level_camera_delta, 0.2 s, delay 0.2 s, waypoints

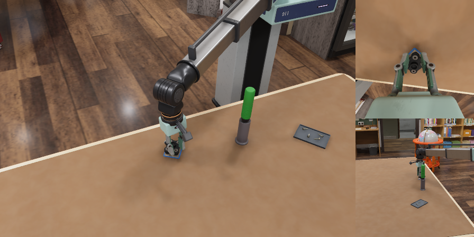R -4 832 807, 10 100 -2, -85 7 -52, 30. Base. Camera 879, 0 66 75, 100 0 0

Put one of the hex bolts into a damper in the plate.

R500499500501500498494 B500500500
